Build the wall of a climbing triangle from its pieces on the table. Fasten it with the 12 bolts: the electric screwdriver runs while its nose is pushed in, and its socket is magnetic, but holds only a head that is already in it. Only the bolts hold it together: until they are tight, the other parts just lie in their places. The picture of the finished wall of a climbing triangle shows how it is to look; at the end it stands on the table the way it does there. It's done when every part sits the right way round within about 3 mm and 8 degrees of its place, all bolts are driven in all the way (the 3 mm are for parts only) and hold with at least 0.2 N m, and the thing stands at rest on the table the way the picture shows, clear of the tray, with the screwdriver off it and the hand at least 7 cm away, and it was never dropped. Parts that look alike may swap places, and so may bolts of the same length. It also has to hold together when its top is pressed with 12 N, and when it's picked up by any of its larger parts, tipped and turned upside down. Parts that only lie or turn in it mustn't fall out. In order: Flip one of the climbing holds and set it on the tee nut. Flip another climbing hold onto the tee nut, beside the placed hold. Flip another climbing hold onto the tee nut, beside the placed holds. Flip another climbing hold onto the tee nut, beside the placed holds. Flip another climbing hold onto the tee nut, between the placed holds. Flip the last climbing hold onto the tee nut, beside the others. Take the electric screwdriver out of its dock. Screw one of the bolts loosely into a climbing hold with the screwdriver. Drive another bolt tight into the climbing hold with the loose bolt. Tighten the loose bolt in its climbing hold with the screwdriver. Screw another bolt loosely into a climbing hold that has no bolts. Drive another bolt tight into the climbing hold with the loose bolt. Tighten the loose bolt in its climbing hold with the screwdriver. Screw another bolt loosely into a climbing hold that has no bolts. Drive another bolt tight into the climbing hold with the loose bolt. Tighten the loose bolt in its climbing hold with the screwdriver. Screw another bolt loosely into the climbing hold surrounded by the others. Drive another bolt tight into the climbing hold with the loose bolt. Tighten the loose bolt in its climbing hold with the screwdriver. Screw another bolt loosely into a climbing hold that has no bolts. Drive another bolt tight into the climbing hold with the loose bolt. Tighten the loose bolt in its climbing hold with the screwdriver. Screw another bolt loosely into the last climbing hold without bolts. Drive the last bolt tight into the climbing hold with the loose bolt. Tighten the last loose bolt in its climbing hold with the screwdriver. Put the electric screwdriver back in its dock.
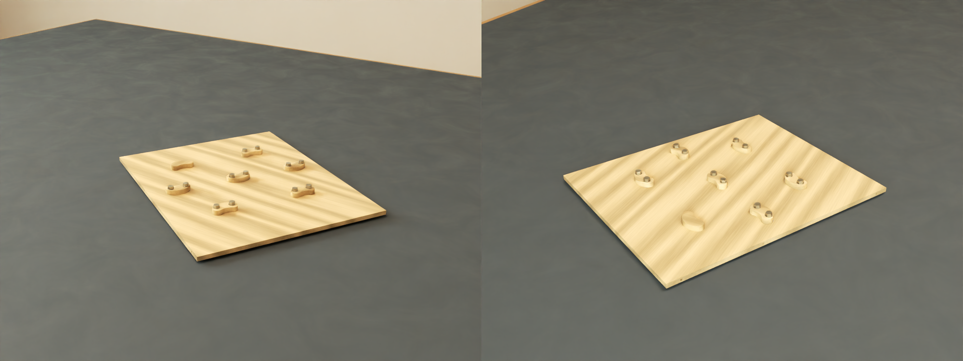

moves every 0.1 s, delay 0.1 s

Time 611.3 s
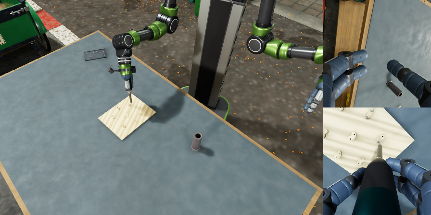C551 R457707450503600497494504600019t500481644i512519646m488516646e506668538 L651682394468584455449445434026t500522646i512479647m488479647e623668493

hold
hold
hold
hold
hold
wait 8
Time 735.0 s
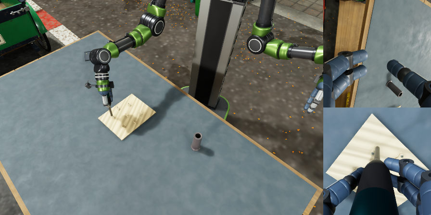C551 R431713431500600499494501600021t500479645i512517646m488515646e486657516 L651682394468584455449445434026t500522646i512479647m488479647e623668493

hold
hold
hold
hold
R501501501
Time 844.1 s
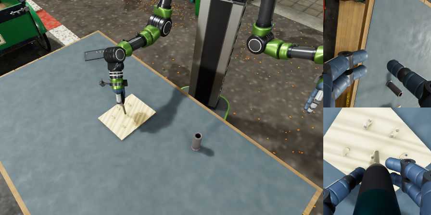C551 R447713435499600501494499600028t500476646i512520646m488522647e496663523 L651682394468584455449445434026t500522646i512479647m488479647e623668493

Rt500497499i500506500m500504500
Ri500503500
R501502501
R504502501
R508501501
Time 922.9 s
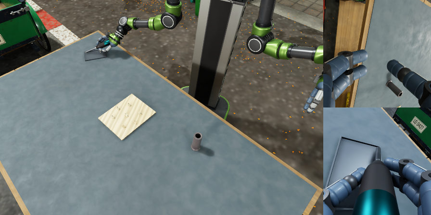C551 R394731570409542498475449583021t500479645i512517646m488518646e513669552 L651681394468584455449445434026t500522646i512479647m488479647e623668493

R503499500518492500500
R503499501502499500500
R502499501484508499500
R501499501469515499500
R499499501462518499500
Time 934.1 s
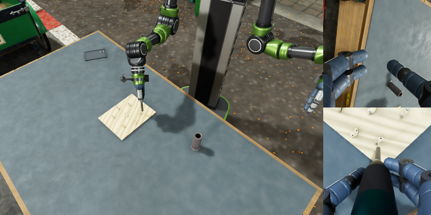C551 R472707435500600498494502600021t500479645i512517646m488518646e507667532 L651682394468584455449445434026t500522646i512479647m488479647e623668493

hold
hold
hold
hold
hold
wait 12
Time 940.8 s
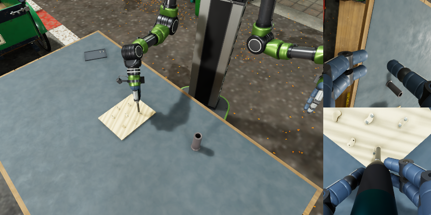C551 R467711437500600498494502600021t500479645i512517646m488518646e506667532 L651682394468584455449445434026t500522646i512479647m488479647e623668493

R498499500
R500499499
R502499500
R503499503
R502499504
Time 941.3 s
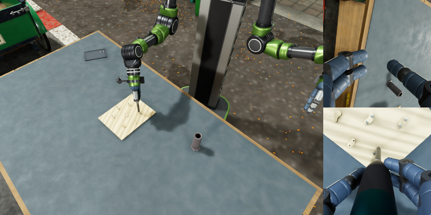C551 R467711437501600498494502600021t500479645i512517646m488518646e506667532 L651682394468584455449445434026t500522646i512479647m488479647e623668493

R500499503
R499499501
hold
hold
hold
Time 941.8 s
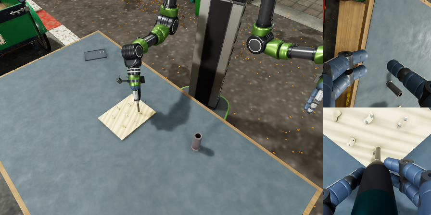C551 R467711437500600498494502600021t500479645i512517646m488518646e506667532 L651682394468584455449445434026t500522646i512479647m488479647e623668493

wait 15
R500500502
R500501502
Ri500485495
hold
hold
hold
hold
hold
hold
hold
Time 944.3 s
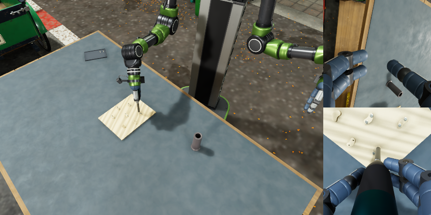C551 R467712437501600498494502600021t500479645i512517646m488518646e506667532 L651682394468584455449445434026t500522646i512479647m488479647e623668493

hold
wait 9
R500502501
R500504501
R500506501
R500506501
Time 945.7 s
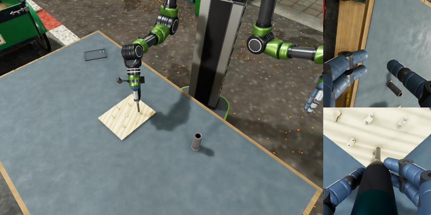C551 R467712437501600498494502600021t500479645i512517646m488518646e506667532 L651682394468584455449445434026t500522646i512479647m488479647e623668493

hold
R500504502
R500504502
hold
hold
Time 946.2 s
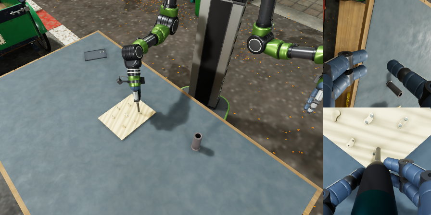C551 R467713437500600498494502600021t500479645i512517646m488518646e506667532 L652682394468584455449445434026t500522646i512479647m488479647e623668493

hold
Rm500481492
hold
R500504502
hold
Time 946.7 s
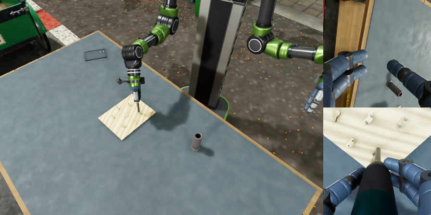C551 R467713437500600498494502600021t500479645i512517646m488518646e506667532 L651682394468584455449445434026t500522646i512479647m488479647e623668493

hold
R500504501
hold
hold
hold
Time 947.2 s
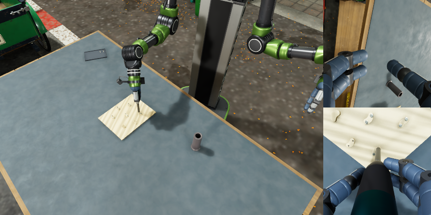C551 R467713437500600498494502600021t500479644i512517646m488518646e506667532 L652682394468584455449445434026t500522646i512479647m488479647e623668493

R500502502
R500500502
R500499502
Ri500485494
hold
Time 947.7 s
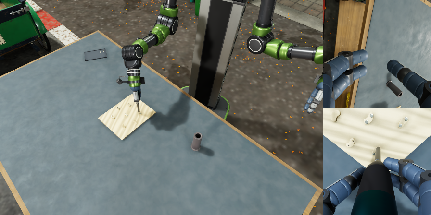C551 R467713437500600498494502600021t500479645i512517646m488518646e506667532 L651682394468584455449445434026t500522646i512479647m488479647e623668493

hold
hold
hold
hold
hold
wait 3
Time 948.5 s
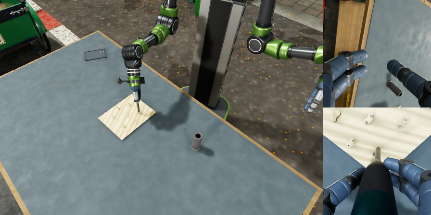C551 R467712437500600498494502600021t500479645i512517646m488518646e506667532 L651682394468584455449445434026t500522646i512479647m488479647e623668493

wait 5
Rt500520492
R500500501
R500499501t500518493i500487495m500483493
Rt500514495i500490496m500486494
R500499502t500511496i500492497m500488495
R499500504t500509497i500493498m500489496
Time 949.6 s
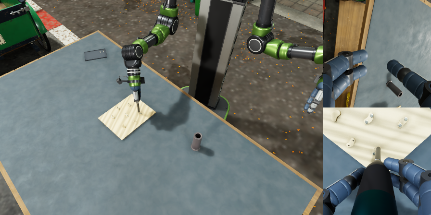C551 R467712437500600498494502600022t500479645i512517646m488518646e506667532 L651682394468584455449445434026t500522646i512479647m488479647e623668493

R497500506t500509498i500494499m500490497
R496500507t500509498
R495500506t500509498
Rt500508498i500495498m500491497
Rt500507498i500496498
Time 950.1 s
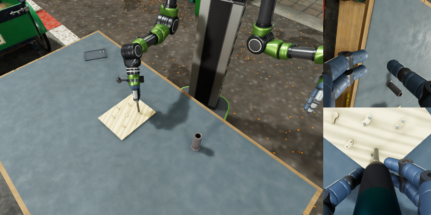C551 R466712439501600498494502600023t500478645i512517647m488518646e506667533 L651682394468584455449445434026t500522646i512479647m488479647e623668493

R500502501t500506498m500492497
R502504499t500504499i500497499m500495498
Rt500501500i500499500m500498500
Rt500499500i500501500m500501500
Rt500498500i500502500m500502500
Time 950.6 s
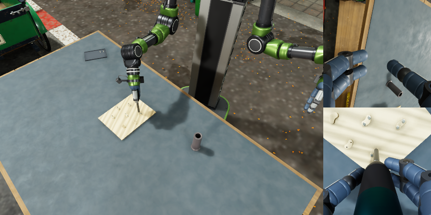C551 R466713439500600498494502600024t500477645i512518647m488519646e506667533 L651682394468584455449445434026t500522646i512479647m488479647e623668493

Rt500496500i500503500m500503500
R500502501t500495500i500505500m500505500
Ri500508499m500506500
Rt500499500i500506499
Ri500504500
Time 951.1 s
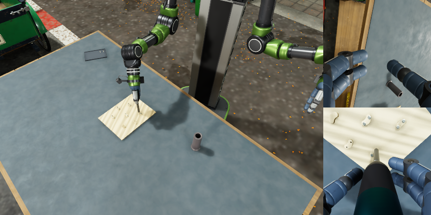C551 R466713439500600498494502600035t500472645i512525647m488524646e506667533 L651682394468584455449445434026t500522646i512479647m488479647e623668493

Ri500501500
hold
R502501498501500500500
R504501497502500501500
R504501497
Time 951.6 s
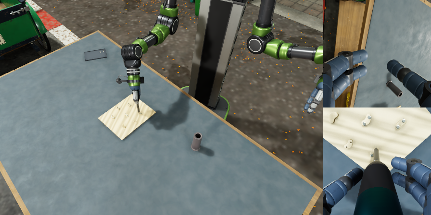C551 R466713438500600498494502600037t500473645i512527646m488526646e506667533 L651682394468584455449445434026t500522646i512479647m488479647e623668493

hold
hold
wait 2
Rt500504500i500495500m500495500
hold
hold
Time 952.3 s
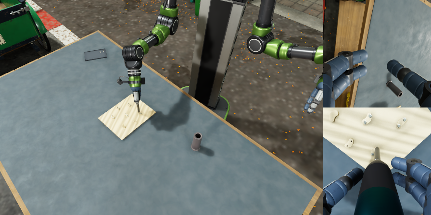C551 R467713438499600500494500600035t500473645i512526646m488526646e506667532 L651682394468584455449445434026t500522646i512479647m488479647e623668493

Rt500504500i500495500m500496500
Ri500496500m500496500
Rt500499500i500499500m500496500
Ri500501500m500499500
Rt500509497i500493498m500494498
Rt500518493i500486495m500487495
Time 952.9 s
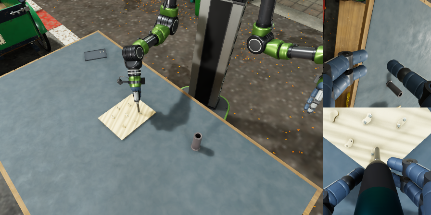C551 R467713438499600500494500600028t500476645i512522647m488520647e506667532 L651682394468584455449445434026t500522646i512479647m488479647e623668493

Rt500523490i500481493m500482493
R500503501t500522491
R500506501
R500507501t500521492
R500507501
R500506501
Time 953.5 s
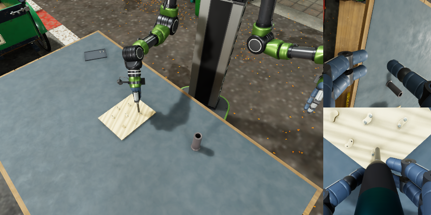C551 R467713437499600500494500600023t500479644i512520646m488518646e506667532 L652682394468584455449445434026t500522646i512479647m488479647e623668493

R500506501
hold
R500506502
R500507502t500520492
hold
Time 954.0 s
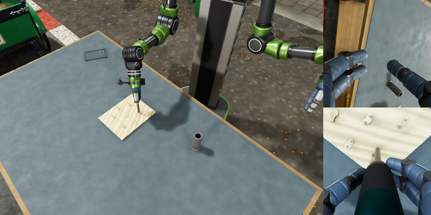C551 R467714437499600500494500600023t500479644i512520646m488518646e506667532 L652682394468584455449445434026t500522646i512479647m488479647e623668493

R500507502
hold
R500507502
hold
hold
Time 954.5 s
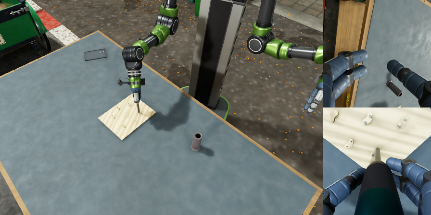C551 R467714437499600500494500600023t500479644i512520646m488518646e506667532 L652682394468584455449445434026t500522646i512479647m488479647e623668493

hold
hold
hold
hold
hold
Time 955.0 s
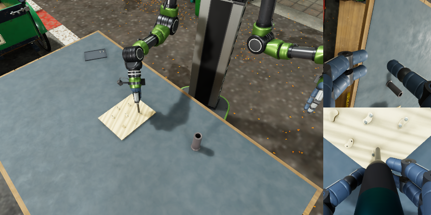C551 R467714437500600500493500600022t500479644i512520646m488518646e506667532 L652682394468584455449445434026t500522646i512479647m488479647e623668493

hold
hold
hold
hold
hold
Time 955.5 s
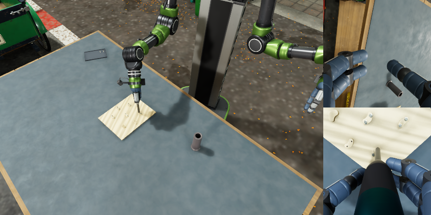C551 R467714437500600500494500600022t500479644i512520646m488518646e506667532 L652682394468584455449445434026t500522646i512479647m488479647e623668493

hold
hold
hold
hold
hold
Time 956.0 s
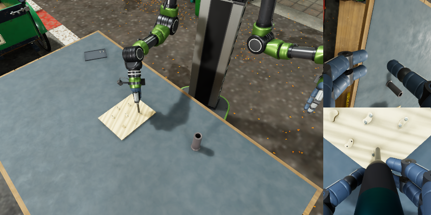C551 R467714437500600500494500600022t500479644i512520646m488518646e506667532 L652682394468584455449445434026t500522646i512479647m488479647e623668493

hold
hold
hold
hold
hold
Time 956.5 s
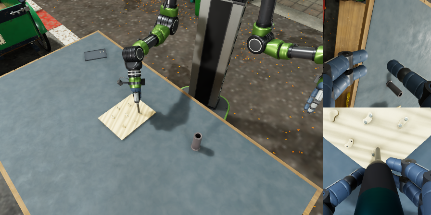C551 R467714437500600500494500600022t500479644i512520646m488518646e506667532 L652682394468584455449445434026t500522646i512479647m488479647e623668493

hold
hold
hold
hold
hold
